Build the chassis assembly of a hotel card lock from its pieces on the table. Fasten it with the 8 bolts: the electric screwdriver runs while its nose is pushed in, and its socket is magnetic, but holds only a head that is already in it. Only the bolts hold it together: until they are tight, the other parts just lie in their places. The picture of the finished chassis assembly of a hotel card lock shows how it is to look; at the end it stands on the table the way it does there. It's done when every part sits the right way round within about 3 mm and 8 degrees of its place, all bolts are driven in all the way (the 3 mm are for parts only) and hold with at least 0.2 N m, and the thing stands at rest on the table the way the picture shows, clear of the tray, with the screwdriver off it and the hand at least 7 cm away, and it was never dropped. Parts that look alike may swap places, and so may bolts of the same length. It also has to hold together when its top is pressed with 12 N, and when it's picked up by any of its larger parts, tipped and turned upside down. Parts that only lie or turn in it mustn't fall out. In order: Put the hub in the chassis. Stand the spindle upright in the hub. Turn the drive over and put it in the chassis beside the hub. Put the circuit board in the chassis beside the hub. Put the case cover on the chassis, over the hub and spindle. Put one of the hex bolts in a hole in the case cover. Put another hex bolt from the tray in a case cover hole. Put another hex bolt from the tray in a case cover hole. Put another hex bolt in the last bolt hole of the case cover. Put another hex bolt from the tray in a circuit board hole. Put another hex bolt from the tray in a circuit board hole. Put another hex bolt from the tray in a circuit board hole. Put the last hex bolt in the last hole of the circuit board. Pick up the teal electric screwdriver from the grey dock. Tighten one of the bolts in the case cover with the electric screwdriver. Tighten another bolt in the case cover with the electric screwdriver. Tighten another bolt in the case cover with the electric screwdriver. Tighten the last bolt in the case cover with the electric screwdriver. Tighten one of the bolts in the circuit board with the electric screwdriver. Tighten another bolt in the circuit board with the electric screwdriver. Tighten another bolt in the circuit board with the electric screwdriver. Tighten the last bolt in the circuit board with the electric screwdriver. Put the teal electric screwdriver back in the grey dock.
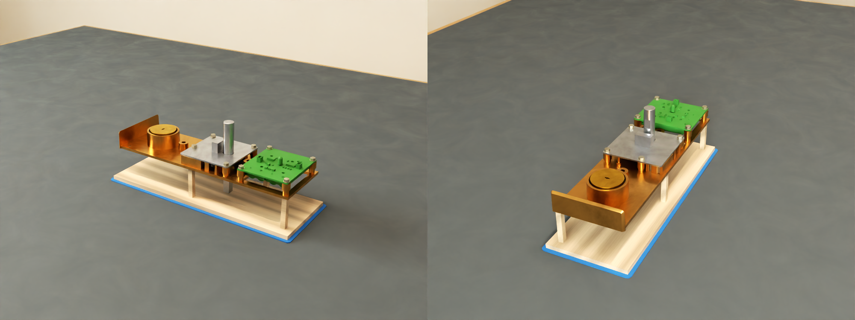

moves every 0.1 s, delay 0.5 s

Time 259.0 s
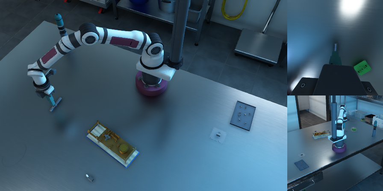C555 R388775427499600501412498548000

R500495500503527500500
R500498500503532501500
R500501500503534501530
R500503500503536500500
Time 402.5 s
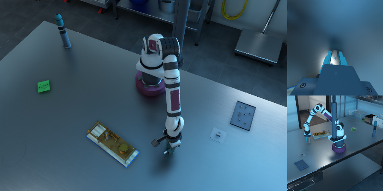C555 R530782371500600499540499408015

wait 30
R500499500
R500497500
R500490500
R500482500
R497473500500501500500
R493466499500503500500
R487466499500507500500
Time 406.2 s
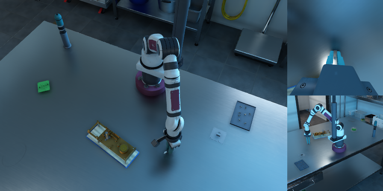C555 R530782371500600499540499408011

R481469499501510500500
R472477499501514501500
R464484499501517501500
R457492501500521501500
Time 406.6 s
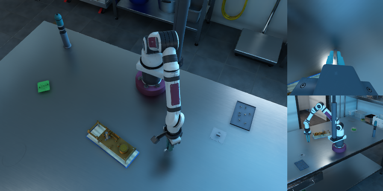C555 R529771371500600498538498408011

R452499503500524500500
R450502506500525501500
R450501509501525501500
R451500512500526501500
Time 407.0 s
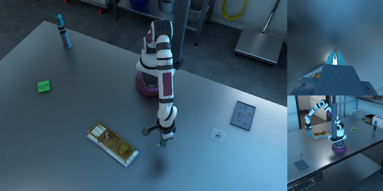C555 R518761371500600499520499402011

R452500514500526501500
R454501515501524501500
R457503516501522501500
R464506515501519501500
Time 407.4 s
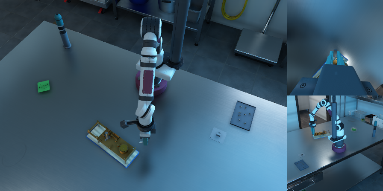C555 R496761373501600499482499402011

R472510513501515501500
R480512509500511501500
R487511506500507501500
R494508504
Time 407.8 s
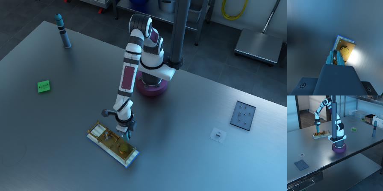C555 R480761378501600498453499412011

R498506502500501501500
hold
R500501499
hold
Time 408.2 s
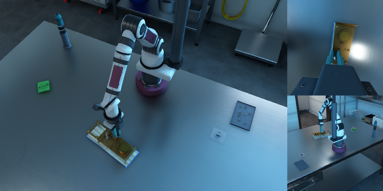C555 R472765382500600499439499421011

R500500500
hold
hold
hold
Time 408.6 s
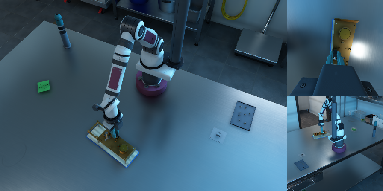C555 R471767382499600499439498421011

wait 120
R500501500499501502500
R500501500497501507500
R499501501496500510500
R499500500496500510500
R500500500496500509500
R501501500497500507500
R501502500498500504500
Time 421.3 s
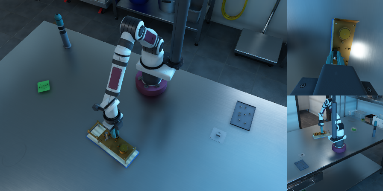C555 R471767382495600497438494422011

R500502500
R501502501
hold
R501500500
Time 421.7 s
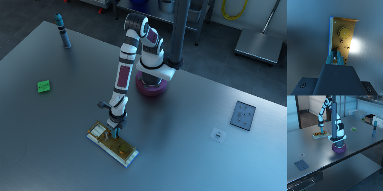C555 R471768382482598491440482422011

R501500499
R501500500501500498500
R500501500503500495500
R499501500504500492500
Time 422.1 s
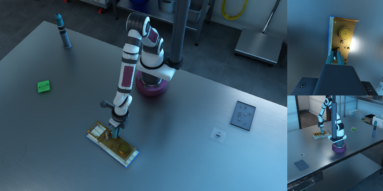C555 R471768383481598491440481423011

R499501500504500491500
R499501500503500492500
R500502499503500493500
R500502499502500495500
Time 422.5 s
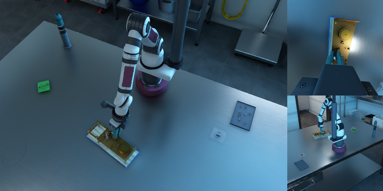C555 R471768382484598493439484422011

hold
R499501500
R499501500
R500501500
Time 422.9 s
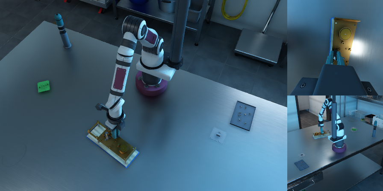C555 R471769382495600497438495422011

R500501500
hold
hold
hold
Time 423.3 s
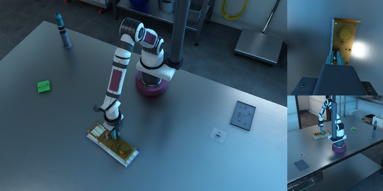C555 R471769382498600499438498421011

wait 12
R500500500500500500514
R500500500500500500504
hold
hold
hold
hold
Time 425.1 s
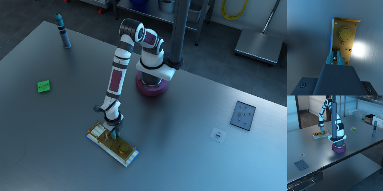C555 R471770382498600499438498421011

hold
hold
hold
hold
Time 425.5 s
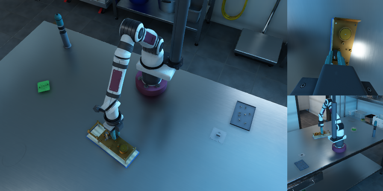C555 R471770382498600499438498421015

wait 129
R500498500
R500495500
R500490500
R499484500500501500500
R496474499500502500500
R491468499500505499500
R485470500500508499500
R478479502501512500500
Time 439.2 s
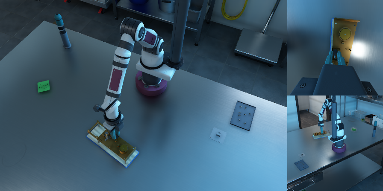C555 R471767382498600499438497422015

R469489505501517500500
R463499507500520500540
R458505509500522500540
R455508511500524501540
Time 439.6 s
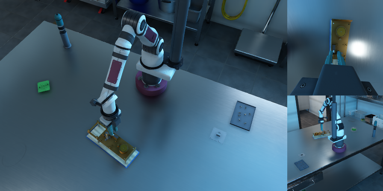C555 R468756382498600498433498426015

R454510514500525501540
R453511517500525501535
R453511518500525501500
R453510519500525501500
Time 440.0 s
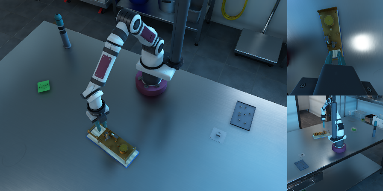C555 R451754385499600499413499450037

R453511522501525501500
R454511525501524501500
R454511528500524501500
R454511531500525501500
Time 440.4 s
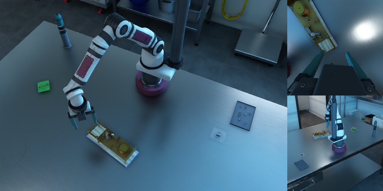C555 R432759391499600500401499484080

R456512533500525501500
R459512536500525501500
R460510540500525502500
R461510544501525501500
